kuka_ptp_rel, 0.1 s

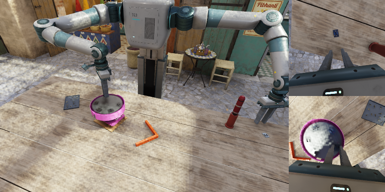R joints 83 32 -100 121 -102 81 135, 478 -103 147, 0 0 -100, -70 -71 0, 22. L joints 60 98 -104 83 -77 46 4, 270 786 36, 1 -1 -100, 43 -90 1, 36. Torso joints 758. Base. Camera 1132 358 698, -76 -26 -59, -33 94 2

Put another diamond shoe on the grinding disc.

R: PTP_REL {A1 -0.15, A2 0.13, A3 -0.07, A4 -0.16, A5 -0.17, A6 -0.11, A7 -0.26}
R: GRIP(15.8)
